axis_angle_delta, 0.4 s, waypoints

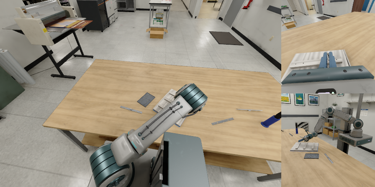R -332 -619 65, -45 -78 -43, -87 50 0, 6. Base. Head -80 47. Camera -63 71 787, 12 -67 -73, -98 -17 0

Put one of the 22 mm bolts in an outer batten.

position: 1.0 0.0 1.6; rotation: 0.84 0.45 0.30 4.6; gripper: 0.4
base: 0.0 0.0 0.0
